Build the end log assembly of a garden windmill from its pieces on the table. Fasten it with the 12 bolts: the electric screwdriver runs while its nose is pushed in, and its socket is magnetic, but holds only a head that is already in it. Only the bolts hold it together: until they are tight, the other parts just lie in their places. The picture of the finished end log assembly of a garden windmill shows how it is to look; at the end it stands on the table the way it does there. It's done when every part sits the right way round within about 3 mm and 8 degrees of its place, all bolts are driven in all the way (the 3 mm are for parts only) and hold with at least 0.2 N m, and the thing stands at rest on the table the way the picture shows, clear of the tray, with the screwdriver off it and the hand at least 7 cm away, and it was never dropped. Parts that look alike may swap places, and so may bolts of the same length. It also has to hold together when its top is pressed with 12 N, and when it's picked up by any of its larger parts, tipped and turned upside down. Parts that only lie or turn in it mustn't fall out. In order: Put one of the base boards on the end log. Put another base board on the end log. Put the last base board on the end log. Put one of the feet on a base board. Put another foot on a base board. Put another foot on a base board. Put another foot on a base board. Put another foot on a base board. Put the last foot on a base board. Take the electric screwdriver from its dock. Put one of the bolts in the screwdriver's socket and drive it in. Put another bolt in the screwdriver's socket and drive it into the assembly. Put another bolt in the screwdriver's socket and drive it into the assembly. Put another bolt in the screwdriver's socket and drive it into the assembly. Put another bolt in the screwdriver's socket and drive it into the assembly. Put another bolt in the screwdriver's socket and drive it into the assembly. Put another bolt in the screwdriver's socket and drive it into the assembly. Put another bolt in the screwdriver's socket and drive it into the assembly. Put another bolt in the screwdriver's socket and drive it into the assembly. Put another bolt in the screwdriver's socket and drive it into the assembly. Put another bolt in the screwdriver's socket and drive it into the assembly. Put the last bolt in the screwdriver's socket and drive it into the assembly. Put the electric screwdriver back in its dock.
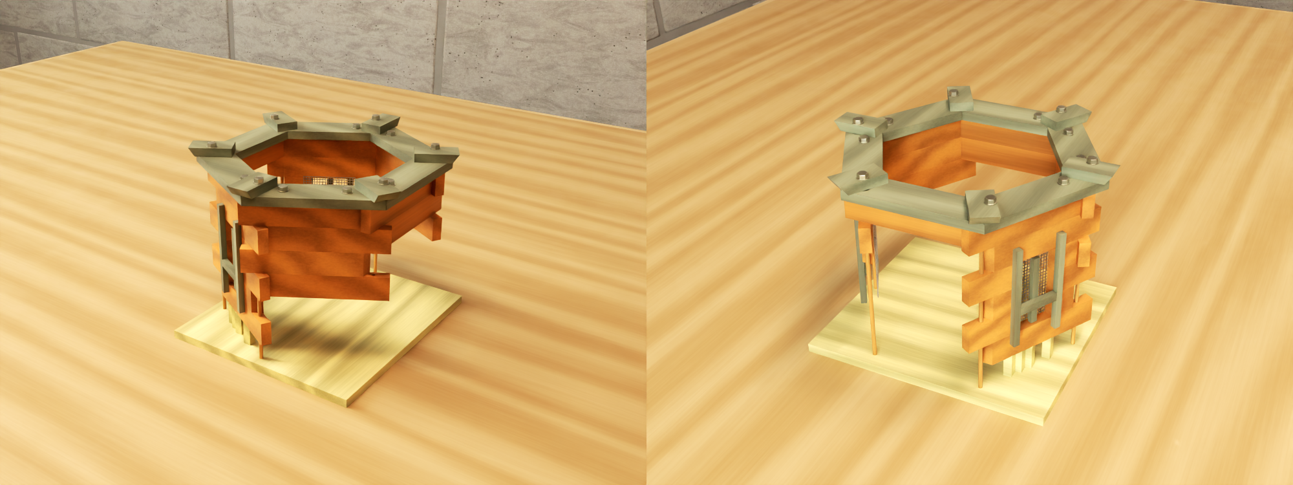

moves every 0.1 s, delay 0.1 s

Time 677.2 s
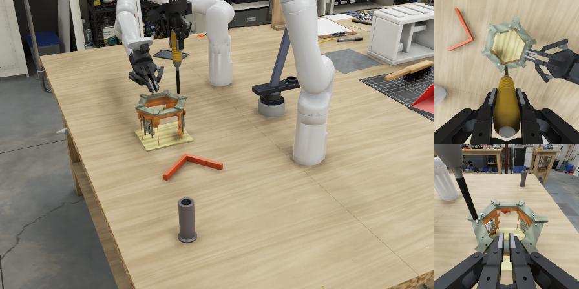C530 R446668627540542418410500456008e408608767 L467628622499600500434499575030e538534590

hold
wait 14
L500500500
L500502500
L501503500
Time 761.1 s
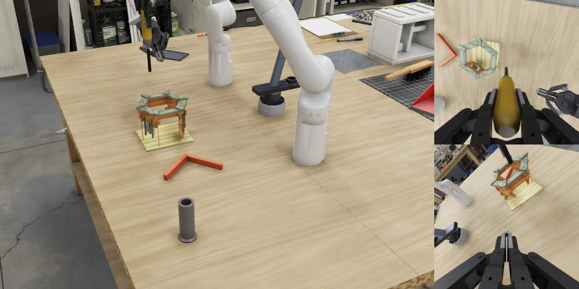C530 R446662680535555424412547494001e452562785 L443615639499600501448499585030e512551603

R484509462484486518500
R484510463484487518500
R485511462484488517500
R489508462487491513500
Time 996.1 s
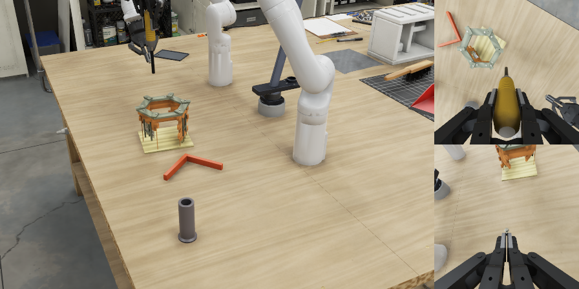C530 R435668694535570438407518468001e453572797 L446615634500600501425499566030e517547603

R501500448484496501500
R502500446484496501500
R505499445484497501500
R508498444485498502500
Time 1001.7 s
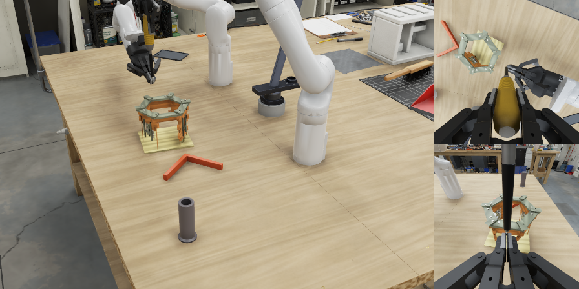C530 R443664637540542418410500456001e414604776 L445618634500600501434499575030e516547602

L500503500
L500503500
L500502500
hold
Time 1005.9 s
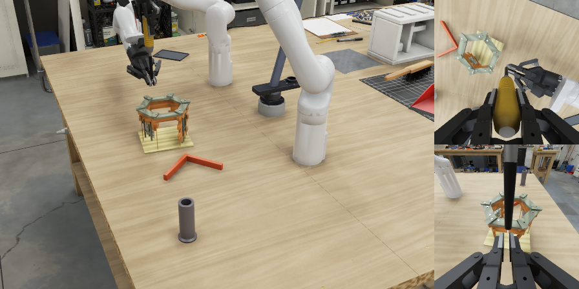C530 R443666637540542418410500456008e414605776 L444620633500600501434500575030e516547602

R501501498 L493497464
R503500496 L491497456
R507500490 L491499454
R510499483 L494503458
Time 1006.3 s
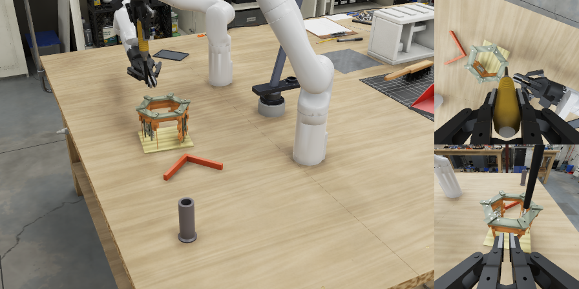C530 R444667636540542418410500456008e413606775 L441619618500600501434499575030e516546595

R513499478 L496506465
R512501477500500500500 L497509474
R510503480 L497509482
R506503485 L497507490
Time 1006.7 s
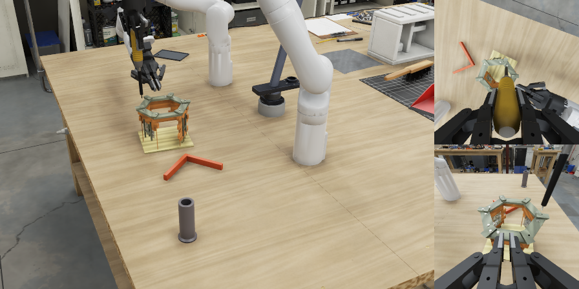C530 R448667627540542419410500456008e409605766 L439621603500600501434499575030e516544589

R503503491 L499505494
R501503495
hold
hold
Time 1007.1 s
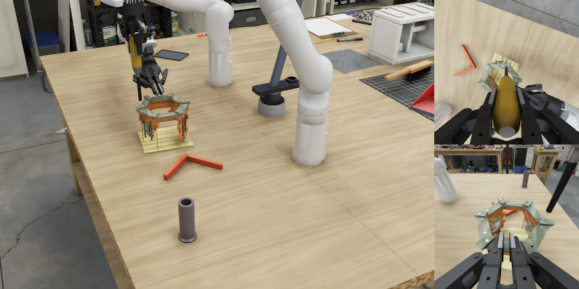C530 R450668623540542419410500456008e406606760 L438624600500600501434500575030e516545588

hold
hold
hold
hold
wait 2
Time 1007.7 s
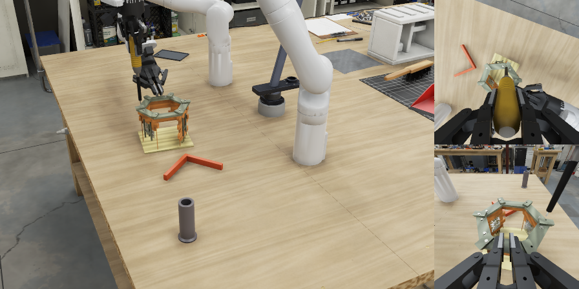C530 R450668623540542418410500456008e406606760 L438624600500600501434499575030e516544588

hold
hold
hold
hold
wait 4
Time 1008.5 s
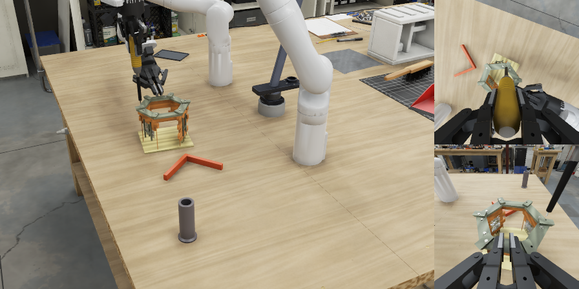C530 R450668623540542418410500456008e406606760 L438624600500600501434499575030e516545588

hold
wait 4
L499501499
L498504498
L498505498
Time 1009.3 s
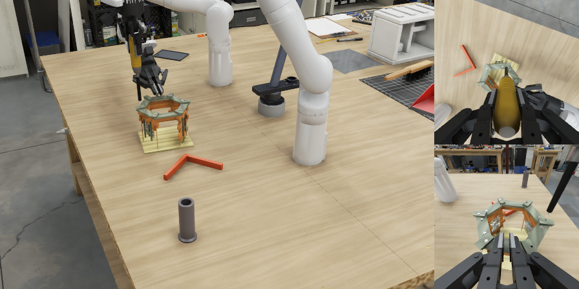C530 R450668623540542418410500456008e406606760 L438624600500600501434499575030e516545588

L499505500
hold
hold
hold
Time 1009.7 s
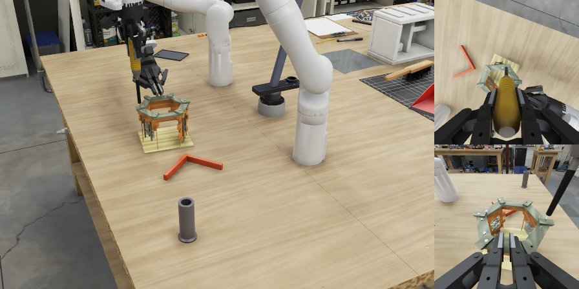C530 R450668623540542418410500456008e406606760 L438626600500600501434500575030e515545588

hold
hold
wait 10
L500500499
L500500498501500499500
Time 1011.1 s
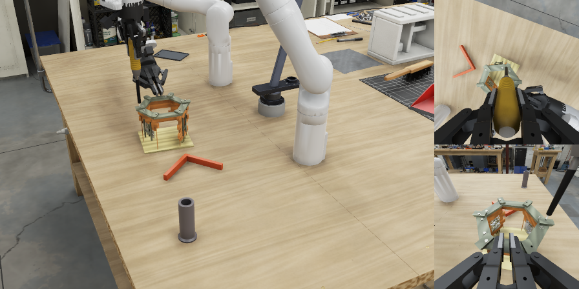C530 R450668623540542418410500456008e406606760 L438626600500600501434499575030e515545588

hold
hold
hold
hold
hold
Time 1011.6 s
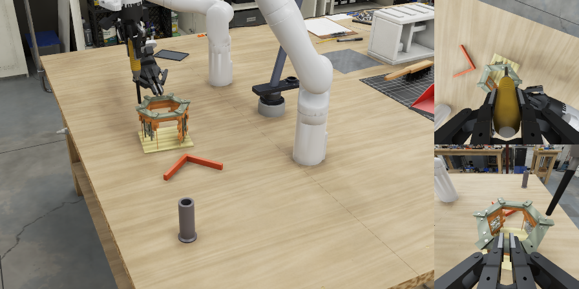C530 R450668623540542418410500456008e406606760 L437626599501600502434499575030e514545587

hold
hold
hold
hold
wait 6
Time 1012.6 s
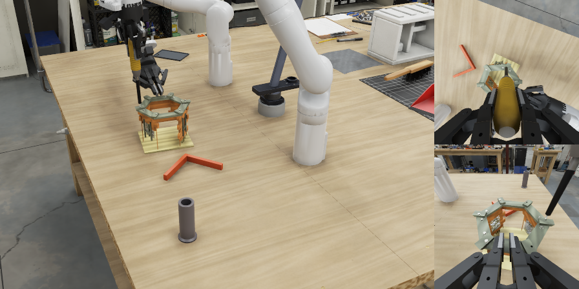C530 R450668623540542418410500456008e406606760 L438626599501600502434499575030e514545587

hold
L499500500
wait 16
L500501500
L500502499
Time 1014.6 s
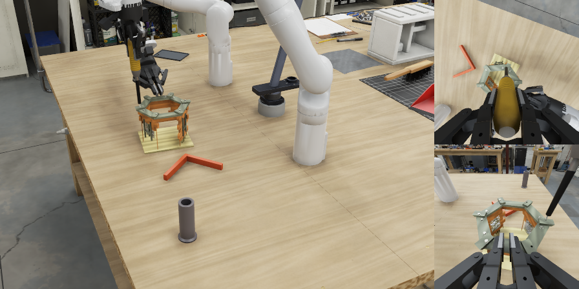C530 R450668623540542418410500456008e406606760 L437626599501600502434499575030e514545587

L500502499
hold
L501499501
L501499502499500501500
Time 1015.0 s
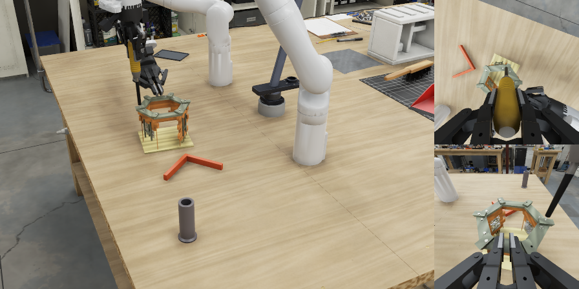C530 R450668623540542418410500456008e406606760 L437628599501600502434499575030e514545587

L501500502
hold
L500501499
L500502500
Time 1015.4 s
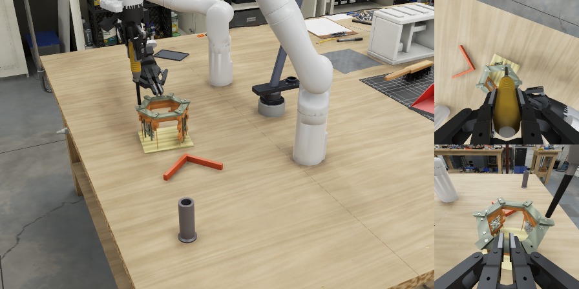C530 R450668623540542418410500456008e406606760 L438628600500600501434499575030e515545587

L500502500
L500502500
L500501500
hold
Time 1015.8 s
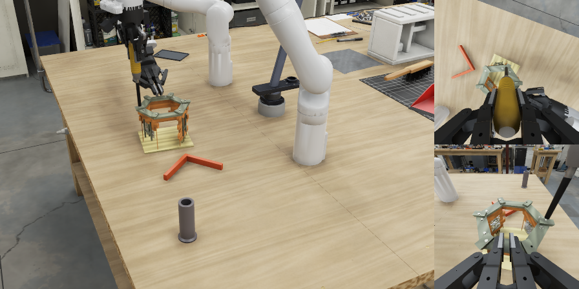C530 R450668623540542418410500456008e406606760 L438629600500600501434499575030e515545587

hold
hold
hold
hold
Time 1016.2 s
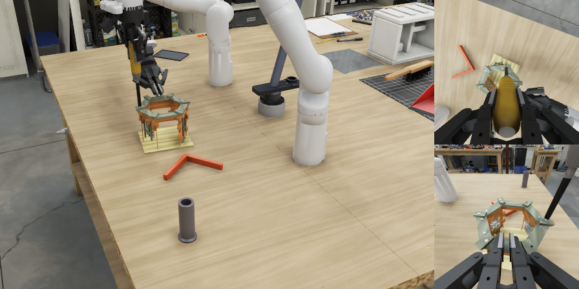C530 R450668623540542418410500456008e406606760 L438629600500600501434499575030e515545587

hold
hold
hold
hold
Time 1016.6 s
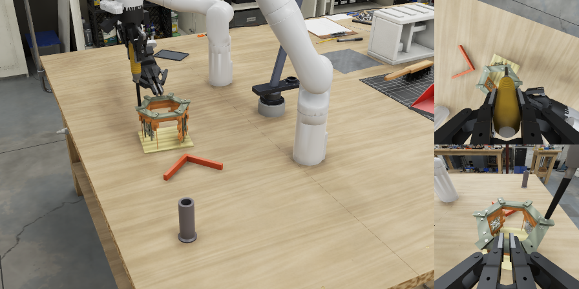C530 R450668623540542418410500456008e406606760 L438629600500600501434499575030e515545587

hold
hold
hold
hold
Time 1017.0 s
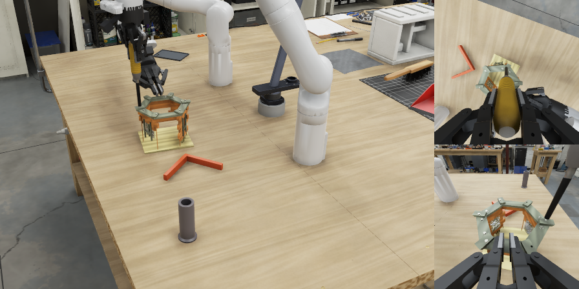C530 R450668623540542418410500456008e406606760 L438629600500600501434499575030e515545587

hold
hold
R500501500 L500502500
R500503500 L501503500
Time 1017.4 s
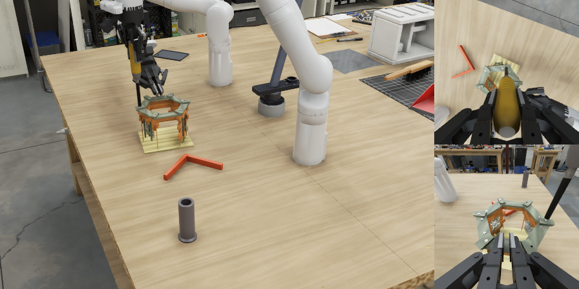C530 R450668623540542418410500456008e406606760 L438629600500600501434499575030e515545587

R500504500 L501505500
R500504500 L500506500
R500504500 L500506500
R500505500 L500506500
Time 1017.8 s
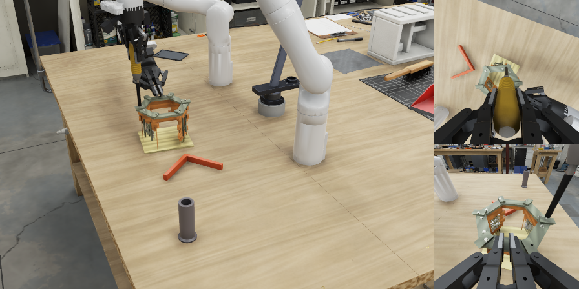C530 R450669623540542418410500456008e406607760 L438629600500600501434499575030e515545587

hold
hold
hold
hold
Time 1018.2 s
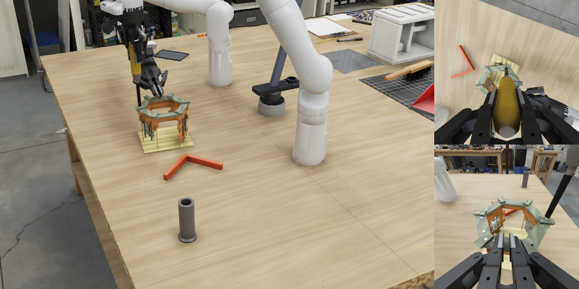C530 R450669623540541418410500456008e406608761 L438629600500600501434499575030e515545587

hold
L500505500
L500506500
hold
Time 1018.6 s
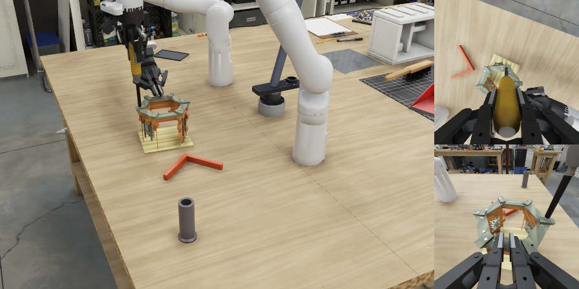C530 R450669623540541418410500456008e406608761 L438630600500600501434499575030e515545587

hold
L500506500
L500506501
L500507501
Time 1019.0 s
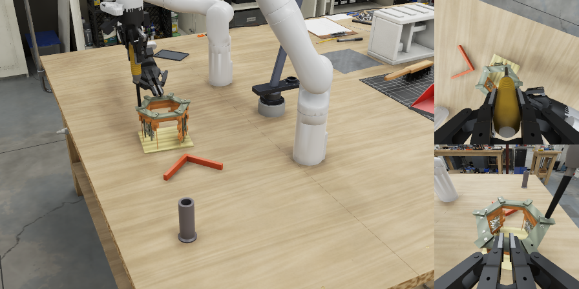C530 R450669623540541418410500456008e406608761 L438630600500600501434499575030e515545587

hold
L500507500
hold
L499507500
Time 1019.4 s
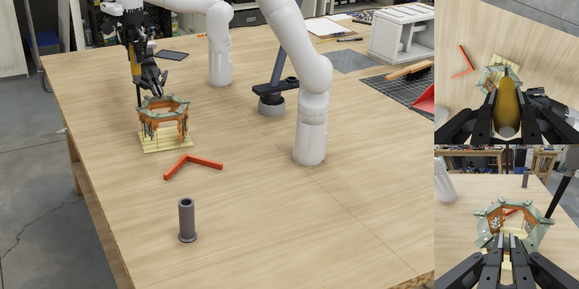C530 R450669623540541418410500456008e406608761 L438630600500600501434499575030e515545588

hold
L499506500
hold
hold
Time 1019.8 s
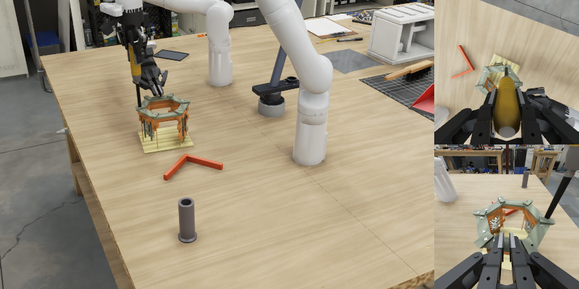C530 R450669623540541418410500456008e406608761 L437630600500600501434500575030e514545588

L500506500
hold
hold
L500506500
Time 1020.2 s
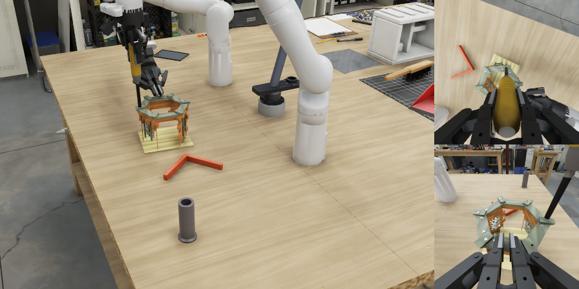C530 R450669623540541418410500456008e406608761 L437631600500600501434500575030e515545588

hold
hold
hold
hold
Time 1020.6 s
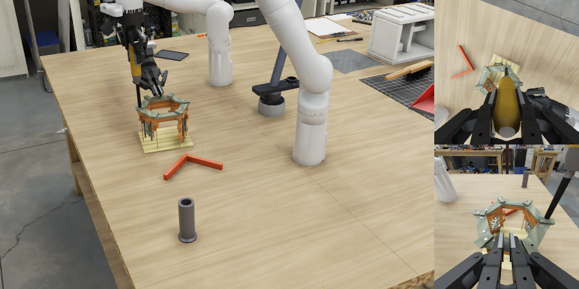C530 R450669623540541418410500456008e406608761 L437631600500600501434499575030e515545587

hold
hold
hold
hold
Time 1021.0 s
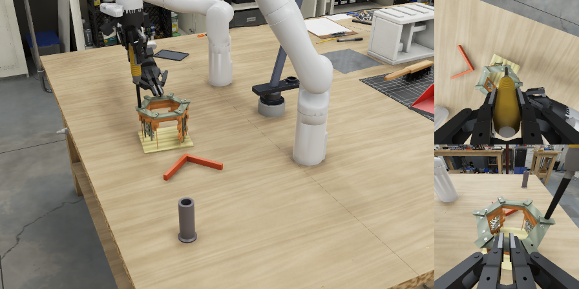C530 R450669623540541418410500456008e406608761 L437631600500600501434499575030e515545587

hold
hold
hold
hold
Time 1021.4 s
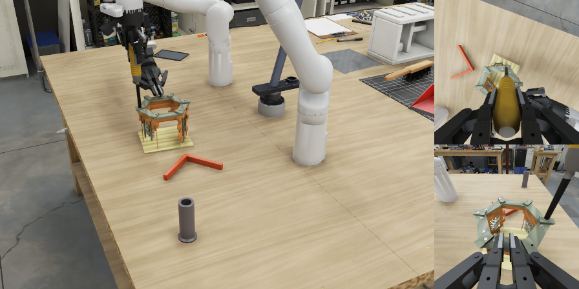C530 R450669623540541418410500456008e406608761 L437631600500600501434499575030e515545587

L500505500
hold
hold
hold
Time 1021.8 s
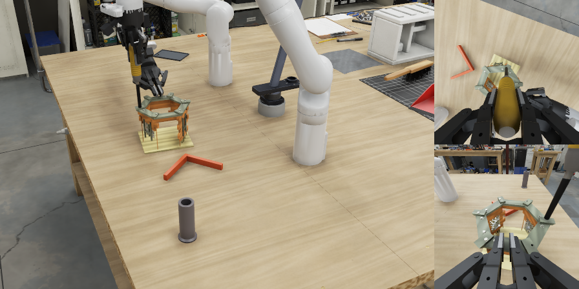C530 R450669623540541418410500456008e406608761 L438631600500600501434499575030e515545588

hold
hold
hold
hold
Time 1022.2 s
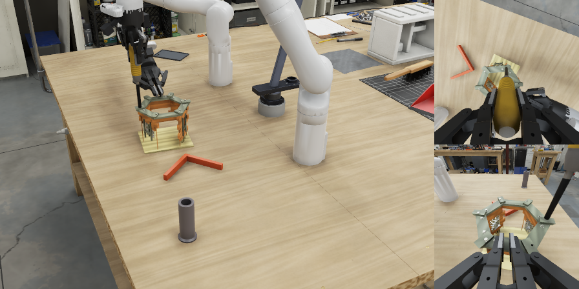C530 R450669623540541418410500456008e406608761 L438631600500600501434499575030e515545587

hold
hold
hold
hold
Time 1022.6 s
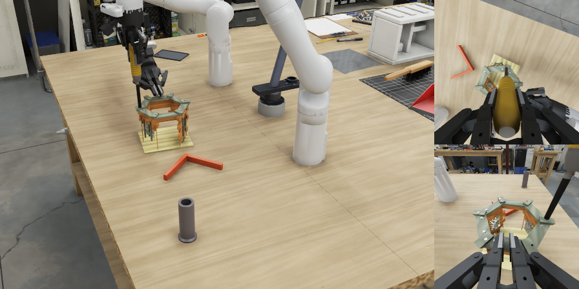C530 R450669623540541418410500456008e406608761 L438631600500600501434499575030e515545587

hold
hold
hold
hold
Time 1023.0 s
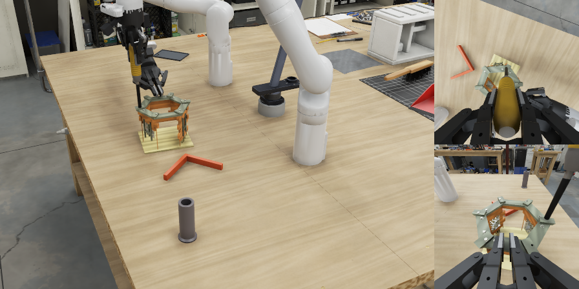C530 R450669623540541418410500456008e406608761 L438631600500600501434499575030e515545587

hold
hold
hold
hold
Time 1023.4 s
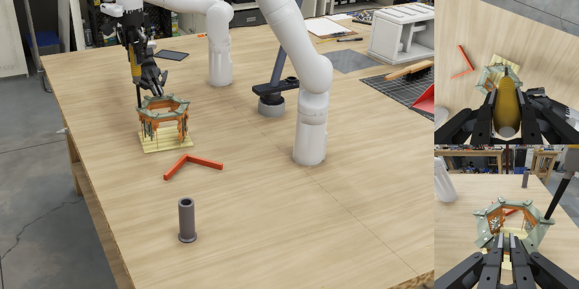C530 R450669623540541418410500456008e406608761 L438631600500600501434499575030e515545587

hold
L500504500
L500500500
L500496500
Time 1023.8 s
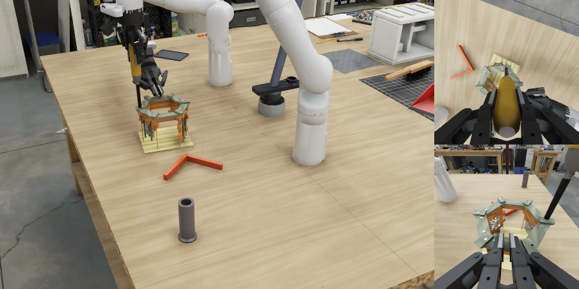C530 R450669623540541418410500456008e406608761 L438631600500600501434499575030e515545587

L500493500
L500490500
L500486500
R500504500 L500486500
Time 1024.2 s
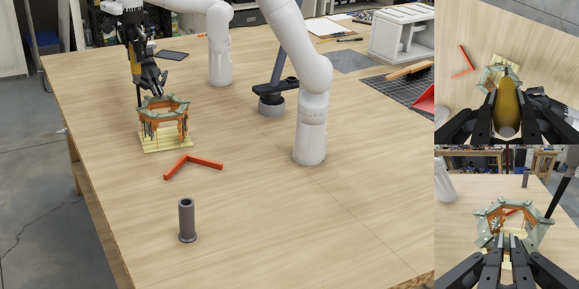C530 R450669623540541418410500456008e406608761 L438628600500600501434499575030e515545587

R501500499 L500484500
R501495501 L500478502
R498493505 L502477507
R493492513 L504482514
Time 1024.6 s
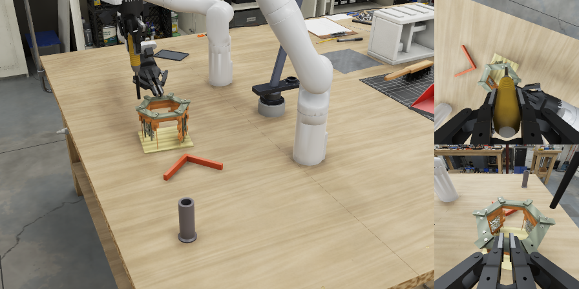C530 R450669623540541418410500456008e406607760 L438621600500600501434499575030e515545587

R487490524 L505489524
R485488532501500499500 L507495531
R485490536503502496500 L508497534
R488492537506505493500 L508498535
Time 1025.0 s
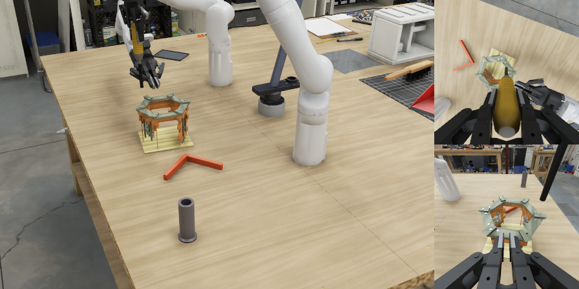C530 R446665632540542419410500456008e412604771 L440616609500600501434499575030e516545591

R489494538511508488500 L508498536
R492496539514511485500e532459519 L509500535
R493498540516514483500 L510499533
R495498540517515482500 L509498529500500501500
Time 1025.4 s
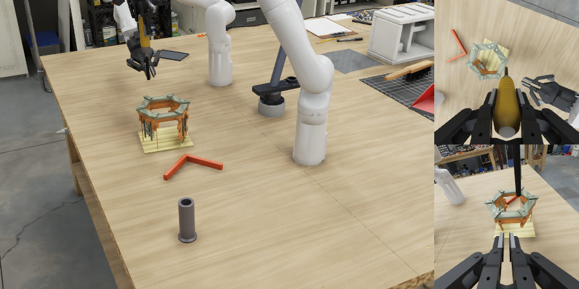C530 R441662648537547420407520468008e424592783 L443616624500600501434499575030e517545597

R494498540516515482500 L506498522
R495499540516516483500 L503498514
R495500541516517483500
R496501541515517484500
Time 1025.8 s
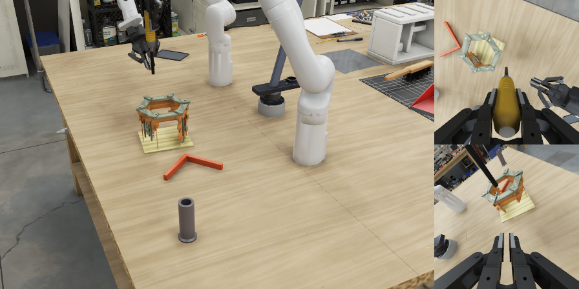C530 R439661666532556424412548498008e440574787 L446615633499600500434499575030e518546601

R494502541515518484500 L500499500
R494502541515518484500 L500499500
R494502540514519484500
R495503541513519485500
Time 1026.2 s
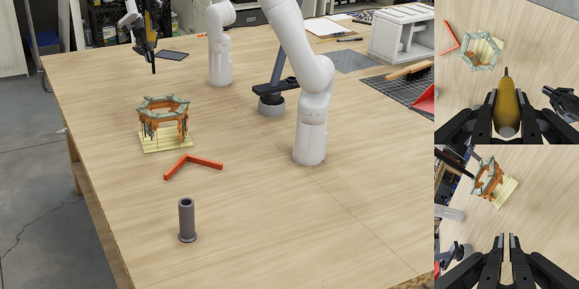C530 R437662683527565429430564531008e456559785 L446615634499600501434499575030e518546601

R496504541513520486500
R496505541513521486500
R497506541513521486500
R497505541513521487500
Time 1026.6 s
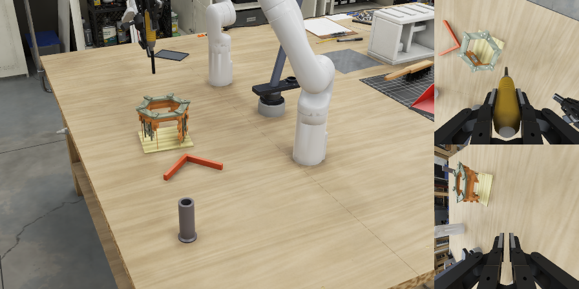C530 R436663701521572434458567561008e467550780 L446615634499600501434499575030e518546601

R497504541512522487500
R497504541511523487500
R496504541511523488500
R496504539511523489500e511492490
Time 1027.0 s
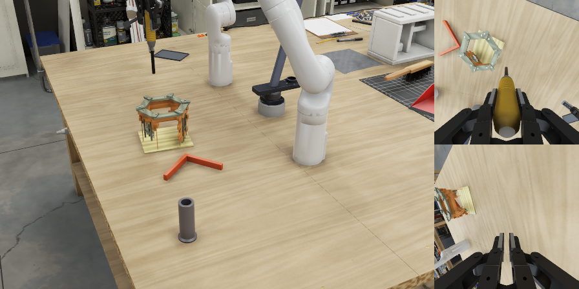C530 R435665718516579441495560579008e475543773 L446615634499600501434499575030e518546601

R497505540510524489500
R499506540509524490500
R499505539509524490500
R498505538509525491500
